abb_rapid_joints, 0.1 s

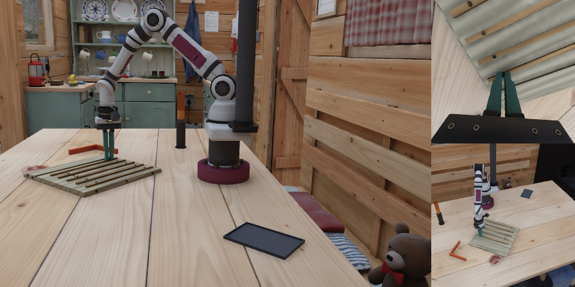R joints 22 43 102 -10 40 37, 384 -154 794, 0 0 -100, 94 34 1, 5. Camera 188 1221 1149, -13 -97 -22, -99 12 2
MoveAbsJ [21.9,43.0,102.0,-10.1,40.2,37.5], vmax, fine, tool0;
g_MoveTo 4.9;

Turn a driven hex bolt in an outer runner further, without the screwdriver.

MoveAbsJ [21.9,44.3,101.9,-9.7,38.8,37.8], vmax, fine, tool0;
g_MoveTo 0.3;
